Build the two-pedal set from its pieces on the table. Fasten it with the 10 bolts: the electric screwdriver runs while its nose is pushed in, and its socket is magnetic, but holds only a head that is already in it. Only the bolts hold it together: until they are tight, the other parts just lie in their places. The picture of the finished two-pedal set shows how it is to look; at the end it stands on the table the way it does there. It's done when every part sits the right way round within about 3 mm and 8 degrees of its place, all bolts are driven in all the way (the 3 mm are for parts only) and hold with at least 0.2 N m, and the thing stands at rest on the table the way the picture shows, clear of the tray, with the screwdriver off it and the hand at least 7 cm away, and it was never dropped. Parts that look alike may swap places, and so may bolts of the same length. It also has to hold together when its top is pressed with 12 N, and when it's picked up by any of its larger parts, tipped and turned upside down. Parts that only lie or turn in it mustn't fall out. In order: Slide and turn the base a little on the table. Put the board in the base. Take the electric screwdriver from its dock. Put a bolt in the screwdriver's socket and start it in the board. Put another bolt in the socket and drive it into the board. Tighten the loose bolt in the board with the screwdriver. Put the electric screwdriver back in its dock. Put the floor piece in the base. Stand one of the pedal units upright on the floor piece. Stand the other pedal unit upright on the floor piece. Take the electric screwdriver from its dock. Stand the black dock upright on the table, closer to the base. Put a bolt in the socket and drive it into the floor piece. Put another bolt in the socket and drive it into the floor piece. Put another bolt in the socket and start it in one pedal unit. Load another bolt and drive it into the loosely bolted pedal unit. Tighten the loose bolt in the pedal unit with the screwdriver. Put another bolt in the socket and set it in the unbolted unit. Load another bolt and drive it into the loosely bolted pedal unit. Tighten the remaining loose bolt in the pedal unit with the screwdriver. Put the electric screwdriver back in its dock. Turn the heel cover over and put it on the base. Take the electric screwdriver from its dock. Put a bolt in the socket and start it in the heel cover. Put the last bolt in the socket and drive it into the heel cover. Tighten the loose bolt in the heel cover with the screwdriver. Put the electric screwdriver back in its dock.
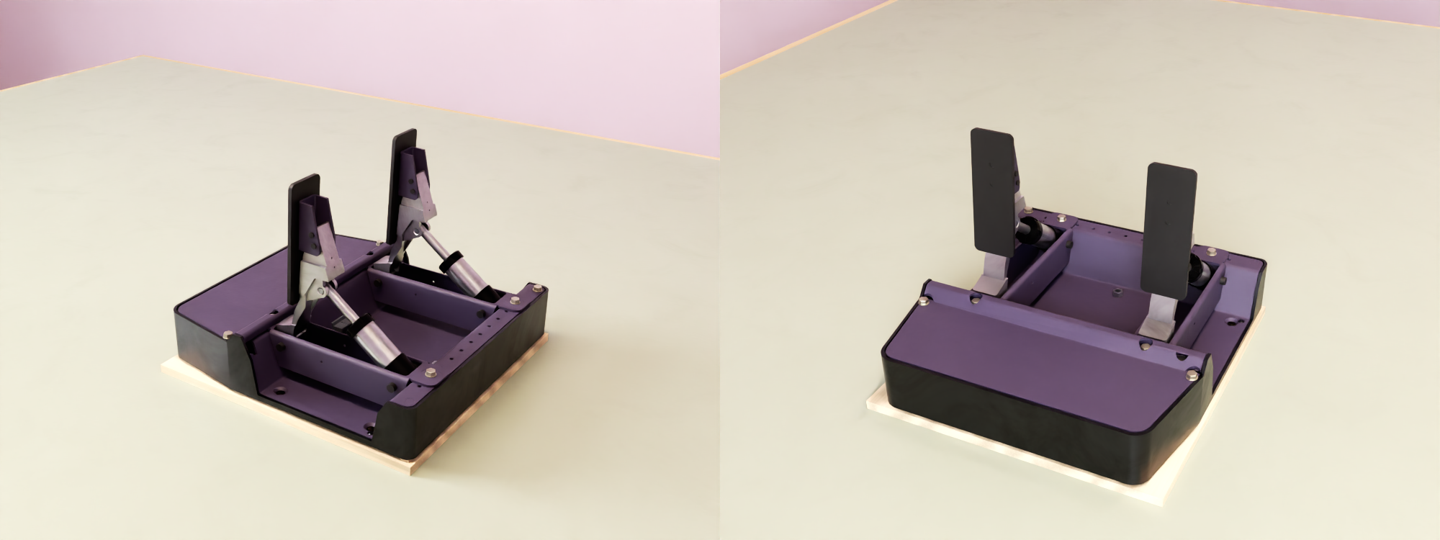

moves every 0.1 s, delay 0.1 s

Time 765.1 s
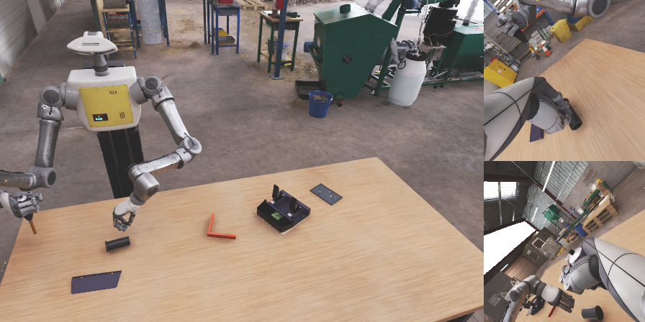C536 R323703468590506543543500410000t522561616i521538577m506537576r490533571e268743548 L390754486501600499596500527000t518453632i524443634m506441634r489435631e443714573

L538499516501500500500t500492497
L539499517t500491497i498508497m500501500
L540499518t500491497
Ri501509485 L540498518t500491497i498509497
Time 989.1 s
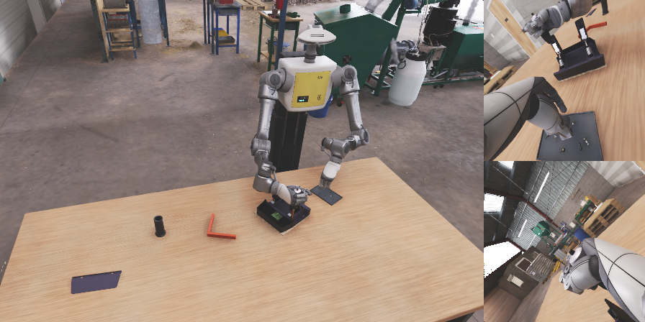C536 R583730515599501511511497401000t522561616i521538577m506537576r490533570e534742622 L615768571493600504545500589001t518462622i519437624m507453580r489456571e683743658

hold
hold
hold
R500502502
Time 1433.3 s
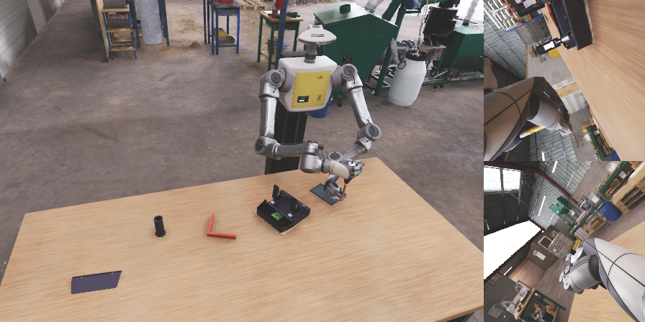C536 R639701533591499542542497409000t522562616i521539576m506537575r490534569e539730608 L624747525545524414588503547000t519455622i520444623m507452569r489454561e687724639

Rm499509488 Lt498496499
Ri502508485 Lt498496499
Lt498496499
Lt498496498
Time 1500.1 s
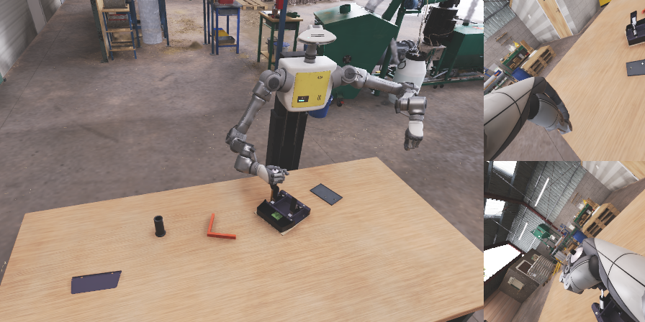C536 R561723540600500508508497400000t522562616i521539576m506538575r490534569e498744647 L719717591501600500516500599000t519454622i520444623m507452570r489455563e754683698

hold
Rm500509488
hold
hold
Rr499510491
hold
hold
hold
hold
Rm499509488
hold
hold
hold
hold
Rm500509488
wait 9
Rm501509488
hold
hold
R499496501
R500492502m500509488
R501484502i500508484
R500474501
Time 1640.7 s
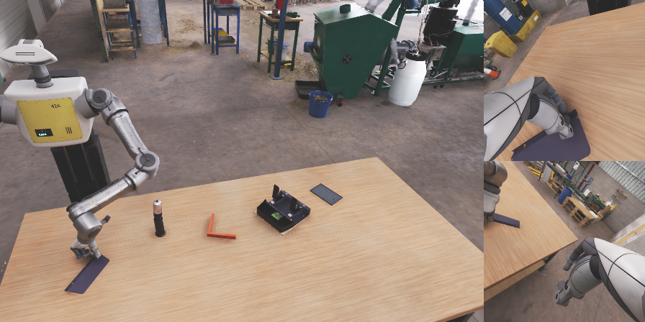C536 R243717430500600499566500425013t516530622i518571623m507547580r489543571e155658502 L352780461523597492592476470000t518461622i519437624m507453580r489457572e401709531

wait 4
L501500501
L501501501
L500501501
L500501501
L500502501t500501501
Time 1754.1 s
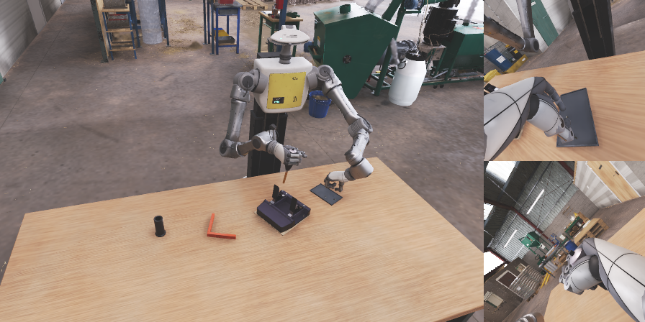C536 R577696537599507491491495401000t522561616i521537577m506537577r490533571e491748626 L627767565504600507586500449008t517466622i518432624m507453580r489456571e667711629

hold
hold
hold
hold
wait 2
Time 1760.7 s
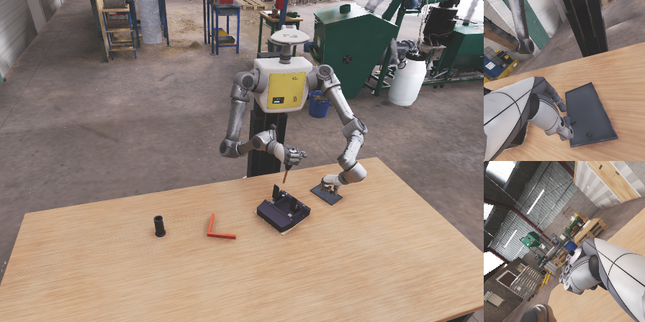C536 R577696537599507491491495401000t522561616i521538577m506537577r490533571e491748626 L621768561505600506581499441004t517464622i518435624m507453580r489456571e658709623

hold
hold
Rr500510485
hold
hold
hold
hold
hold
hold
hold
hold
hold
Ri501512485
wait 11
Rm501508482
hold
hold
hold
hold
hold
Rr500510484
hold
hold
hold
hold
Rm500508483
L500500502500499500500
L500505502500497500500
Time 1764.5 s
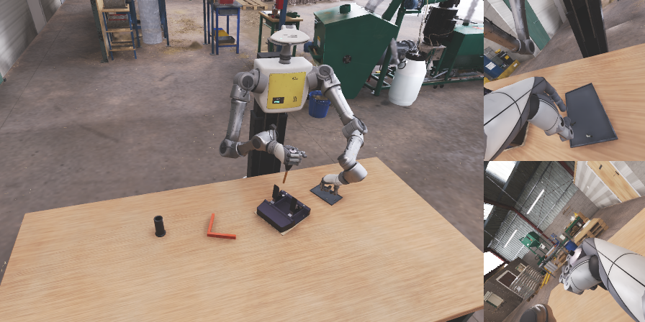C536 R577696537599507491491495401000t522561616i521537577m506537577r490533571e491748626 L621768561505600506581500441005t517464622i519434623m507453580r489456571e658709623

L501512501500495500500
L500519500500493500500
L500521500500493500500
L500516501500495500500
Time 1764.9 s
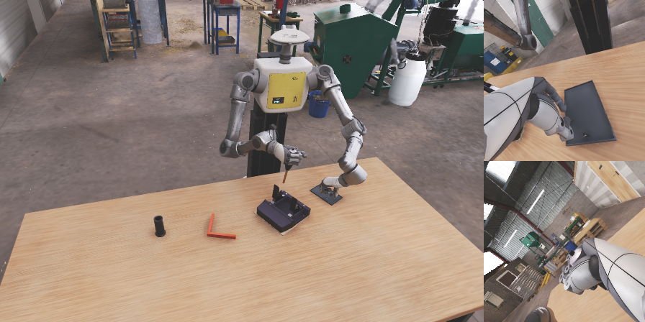C536 R577696537599507491491495401000t522561616i521537577m506537577r490533571e491748626 L621773560504600507585500447005t517464622i519434623m507453580r489456571e657711624

L499508501
L499502501
L500500502
hold
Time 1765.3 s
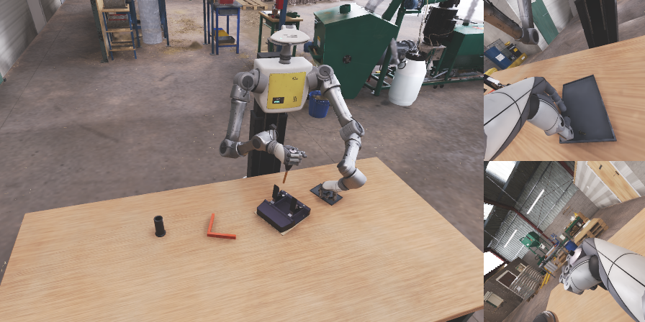C536 R577696537599507491491495401000t522561616i521537577m506537577r490533571e491748626 L621778560504600507587500451005t517464622i519434623m507453580r489456571e656712624

hold
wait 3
L500500501
L500502500
L500503500499500499500
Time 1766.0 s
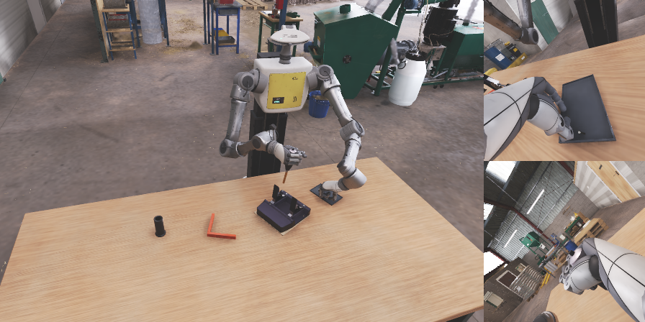C536 R577696537599507491491495401000t522561616i521537577m506537577r490533571e491748626 L621779560504600507587500451005t517464622i519434623m507453580r489456571e655713624

L500503501
L500502502
hold
hold
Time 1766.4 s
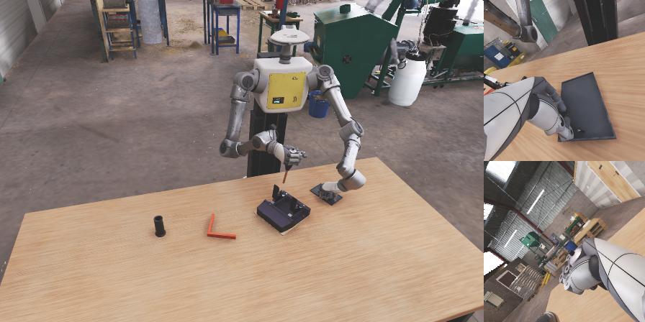C536 R577696537599507491491495401000t522561616i521537577m506537577r490533571e491748626 L621780560505600506587499451005t517464622i519434623m507453580r489456571e655713624

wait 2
Li500500501
Rr500510485
Li499500501
hold
L501499502
hold
L500498502t500498500i500502500
Rm501508483 Li500503499m500500499
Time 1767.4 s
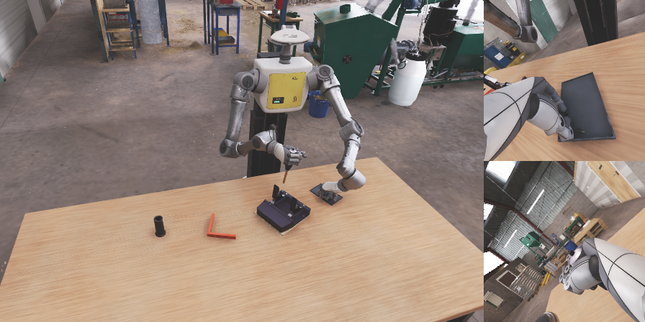C536 R577696537599507491491495401000t522561616i521537577m506537577r490533571e491748626 L621780560505600506587499451004t517464622i518434624m507453580r489456571e655713624

Lt500494498i501506497m500500497r500500498
L500499501t500499500i500501500m500500499r500500499
Lt500499501i500501501m500500501r500500501
Lt500500501i500500501r500500501
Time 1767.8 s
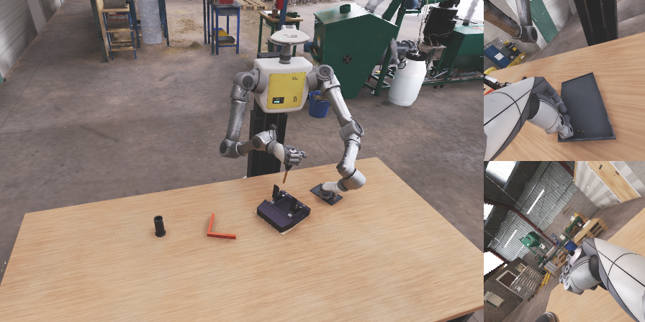C536 R577696537599507491491495401000t522561616i521537577m506537577r490533571e491748626 L621780560505600506587499451000t518461622i519438623m507453578r489456570e655713624

Lt500495499i501505498m500500499r500500499
Lt501492497i502508496m500500496r500500497
Lt501495498i501505498r500500497
Lt500495498i500505498m500500497r500500497
L500499502t500495499i500504499m500500497r500500497
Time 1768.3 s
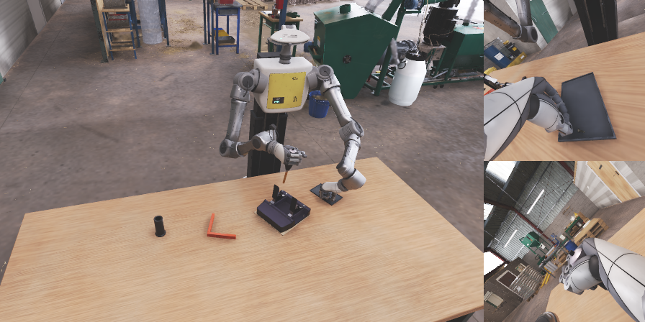C536 R577696537599507491491495401000t522561616i521537577m506537577r490533571e491748626 L621780560505600506587499451000t519456621i520442622m507453576r489456568e655713624

Lt500495499m500500497r500500497
Lt500496499i500503499m500500497r500500497
Lt500497499i500502500m500500497r500499497
Lt500497499m500499498
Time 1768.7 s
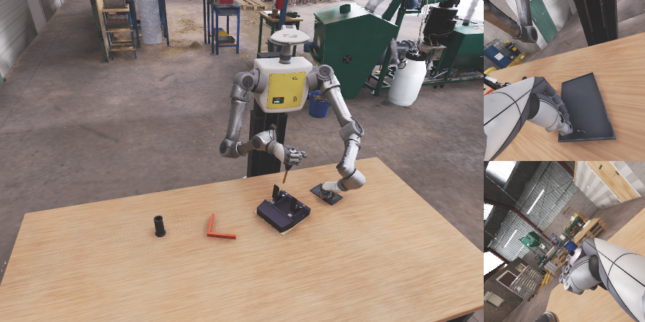C536 R577696537599507491491495401000t522561616i521537577m506537577r490533571e491748626 L621780560505600506587499451000t519456621i520443622m507453572r489456564e655713624

Lt500496499i500503499r500498499
Rm500508483 Lt500495498i500504498
Lt500494498i501505498m500499499r500499499e486509500
Lt500494498m500499498
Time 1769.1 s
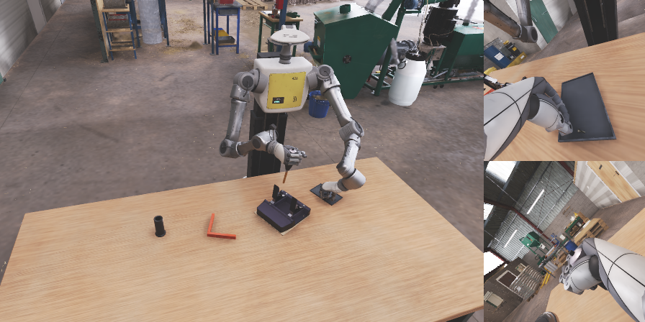C536 R577696537599507491491495401000t522561616i521537577m506537577r490533571e491748626 L621779560505600506587499451000t519456621i520444622m507452570r489454562e654714625

Lt500494498r499499498
L500498502t500494498
L500495502t500495498i500504499
L501492501
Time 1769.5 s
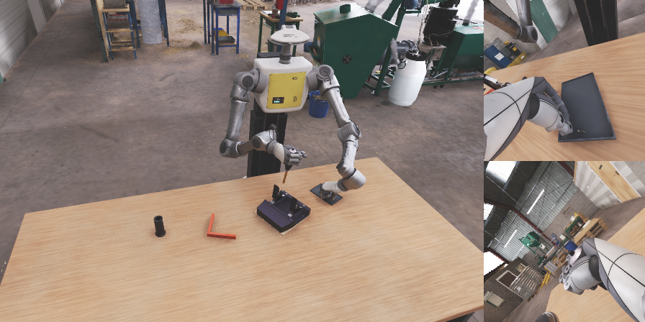C536 R577696537599507491491495401000t522561616i521537577m506537577r490533571e491748627 L621779560505600506587499451000t519455622i520444622m507451568r489453561e653716625

L500489501t500495498m500500499
L500489502t500495498i501504498
L500503502t500495498
Lt500495498
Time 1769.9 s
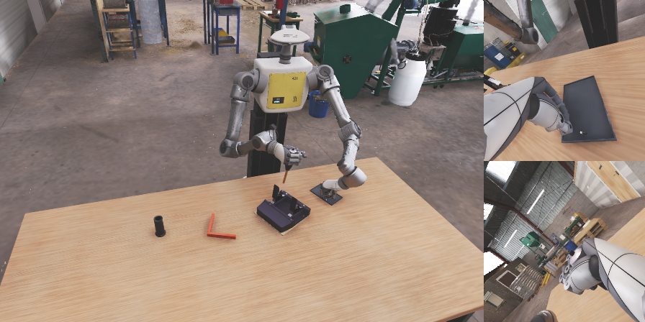C536 R577696537599507491491495401000t522561616i521537577m506537577r490533571e491748627 L621776560505600506587499451000t519455622i520443623m507451568r488453560e654715626

Lt500495498
Lt500495498
Lt500495498
Lt500495498
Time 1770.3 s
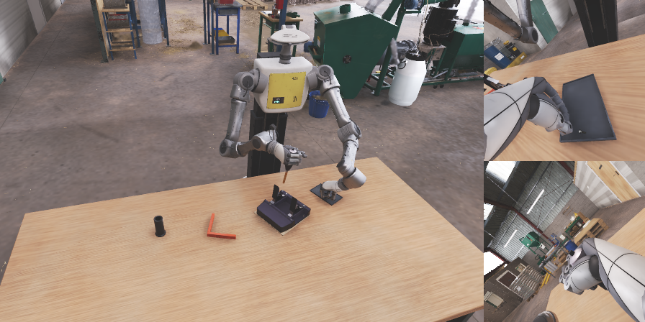C536 R577696537599507491491495401000t522561616i521537577m506537577r490533571e491748627 L621778560505600506587499451000t519455622i520444623m507451567r488453560e653716625

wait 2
L500497501t500496499m500500501
Rr500510484 L500495501
L500493502
L500494502t500495498
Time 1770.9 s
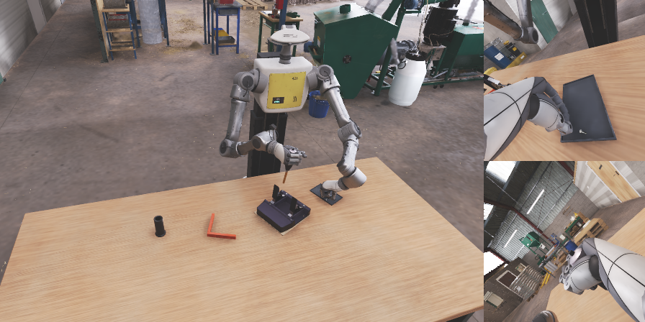C536 R577696537599507491491495401000t522561616i521537577m506537577r490533571e491748627 L621777560505600506587499451000t519456622i520444623m507451568r488453560e654715625

Lt500495498
L500498501t500495498
Lt500495498
Lt500495498
Lt500495498r500501501
Lt500495498
Lt500495498
L500499502t500495498
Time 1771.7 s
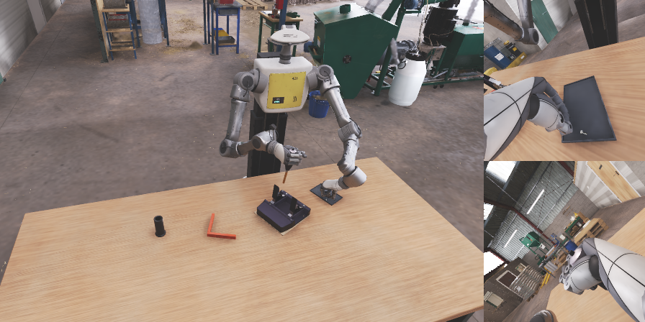C536 R577696537599507491491495401000t522561616i521537577m506537577r490533571e491748627 L621776560505600506587499451000t519456622i520444623m507451568r488454561e654715625

L500502502t500495498
L501505502t500496498
L500506502t500499499i500500499m499501503r501501502
L500506502t499505500i499494500m499502508r501502507
Lt499508500i499491501m500502509r501503508
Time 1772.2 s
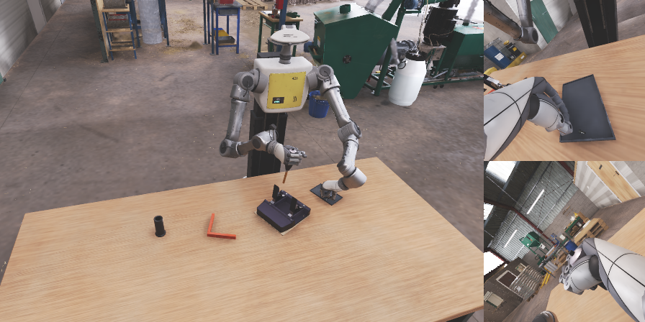C536 R577696537599507491491495401000t522561616i521537577m506537577r490533571e491748627 L621778560505600506587499451000t519456622i520443623m507452569r489454562e653716626

Lm500500504r500501507
L500495502t499505501i499496501m500500502
L500490502m500500502
L500481502r500500501
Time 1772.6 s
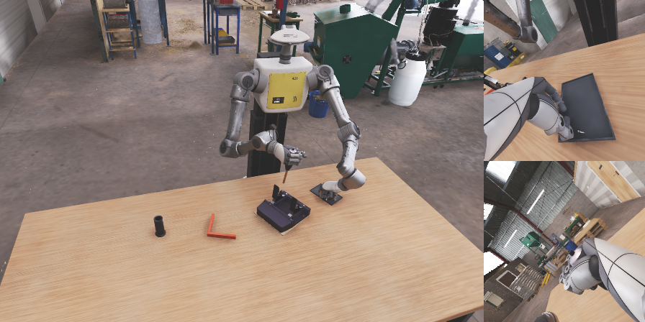C536 R577696537599507491491495401000t522561616i521537577m506537577r490533571e491748627 L621779560505600506587499451004t517464622i519435624m507453577r489457571e653716626

L500475502m500500502
L500476502m500499502
L500482502
hold
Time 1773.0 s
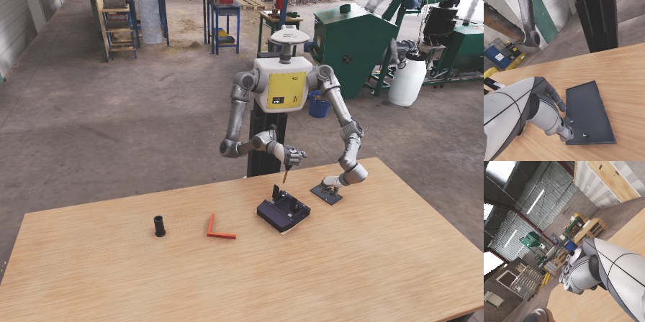C536 R577696537599507491491495401000t522561616i521537577m506537577r490533571e491748627 L621770560505600506587498451005t517465623i518434624m507454579r489457571e657715626

Rr500510485 L500496501
hold
hold
hold
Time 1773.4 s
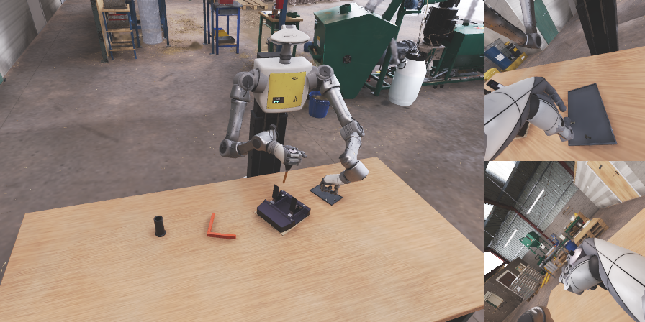C536 R577696537599507491491495401000t522561616i521537577m506537577r491533571e491748627 L621768560505600506587499451005t517465623i518434624m507453580r489457571e657714626

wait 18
Rm501508482
hold
hold
hold
hold
hold
hold
hold
hold
hold
hold
hold
hold
hold
Rm500508483
hold
hold
hold
hold
hold
hold
hold
hold
hold
hold
Rr501510484
hold
hold
hold
hold
L500498502
L500497502e502494497
Rr500510485 L500495501
L500492501e503490495
L499492501
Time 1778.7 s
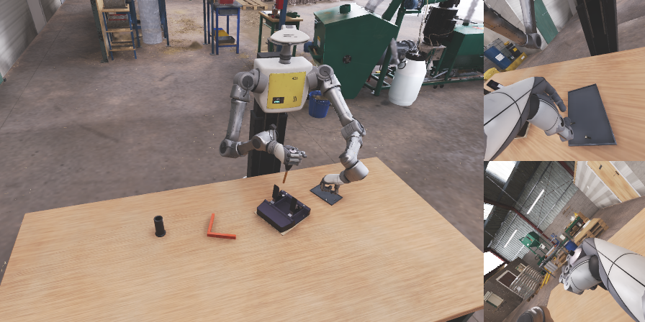C536 R577696537599507491491495401000t522561616i521537577m506537577r491533571e491748627 L621767560505600506587499451005t517465623i518434624m507453580r489457571e658713626

L499493501
L499497500t500499500i500501500
L499502500t501496499i501504499m500500499r500500499
L499505500t501494498i501506498m500500496r500500497
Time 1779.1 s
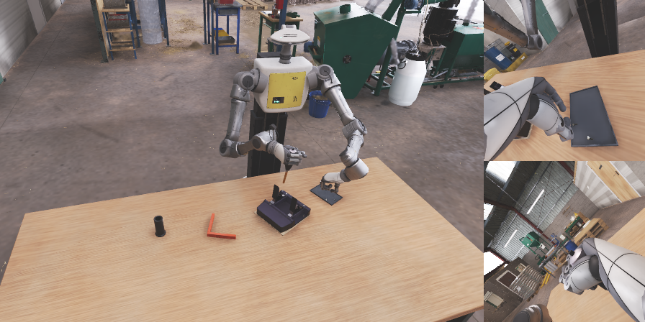C536 R577696537599507491491495401000t522561616i521537577m506537577r490533571e491747627 L620765560505600506587499451005t517465623i518434624m507453580r489457571e659711625

L499506501501501501500t501494498i501506498r500500497
L499505501t500501501i500499501m500500502r500500501
L500502501500500500500m500500502
Lm500500502
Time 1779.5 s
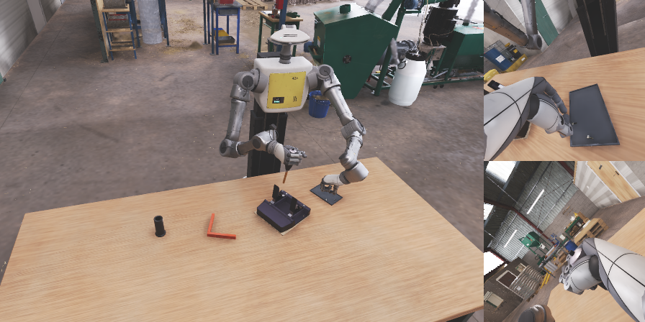C536 R577696537599507491491495401000t522561616i521537577m506537577r490533571e491747627 L620768560504600507587500450000t518460622i519438623m507453578r489457570e657711624

L500499502t500501500m500500501
hold
hold
hold
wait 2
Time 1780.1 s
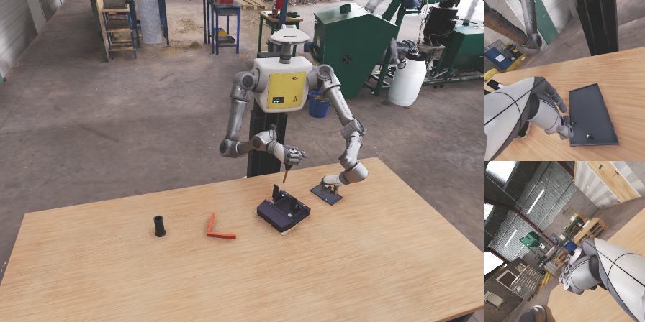C536 R577696537599507491491495401000t522561616i521537577m506537577r490533571e491747627 L620768560504600507587500450001t518462622i519436624m507453580r489457571e657711624

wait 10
Rr499510485
hold
hold
Rr500510485
hold
Rm501508483
hold
hold
L500500502
L500506502
L500512502
L500519501500499500500
L501520501
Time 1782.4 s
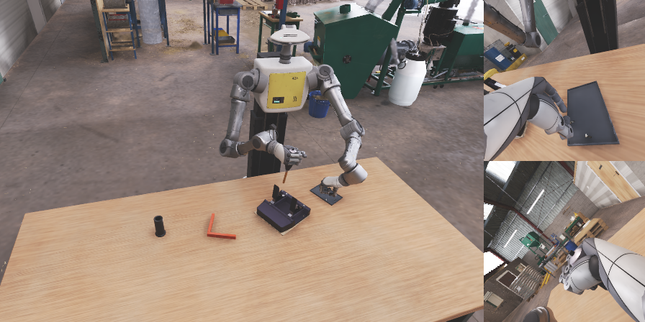C536 R577696537599507491491495401000t522561616i521537577m506537577r490533571e491747627 L620772560504600507587500450001t518462622i519436624m507453580r489457571e656712625

Rr501510485 L501516502499499500500
L500508502
hold
hold
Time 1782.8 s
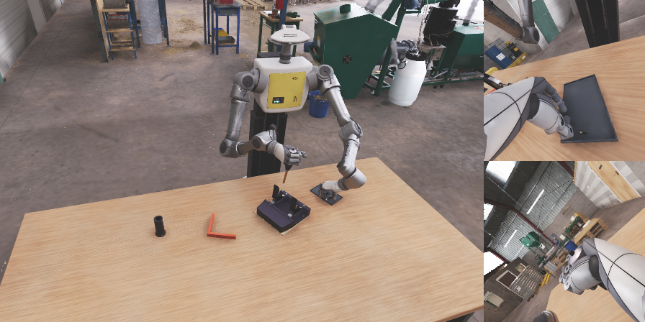C536 R577696537599507491491495401000t522561616i521537577m506537577r490533571e491747627 L620778560504600507587500451001t518462622i519436624m507453580r489457571e654714625

L500499502
hold
Rr500510485
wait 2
Rm500508483 L500500501
L500503501
L500504501
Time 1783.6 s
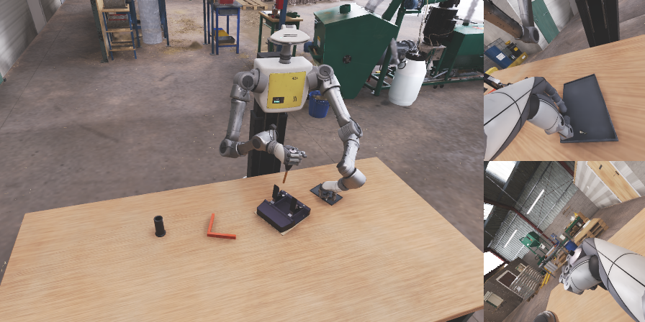C536 R577696537599507491491495401000t522561616i521537577m506537577r490533571e491747627 L620778560504600507587500451001t518462622i519436624m507453580r489457571e654714625

L500504501
L500502501500500499500
Li499500500
hold
